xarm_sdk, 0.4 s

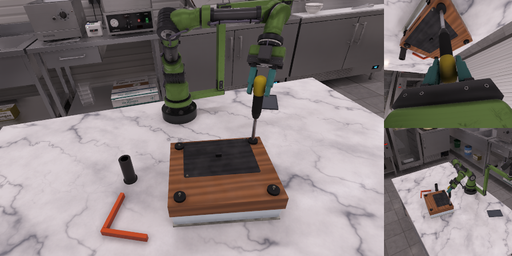R 410 177 293, 45 -37 -81, 64 77 0, 39. Camera 941 -127 592, -80 16 -58, 23 97 -5
arm.set_servo_cartesian([410.2, 176.5, 292.5, 179.9, 35.7, 140.2])
arm.set_gripper_position(350)

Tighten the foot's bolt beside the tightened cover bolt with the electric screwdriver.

arm.set_servo_cartesian([409.3, 178.5, 298.7, 180.0, 36.0, 140.2])
arm.set_gripper_position(260)
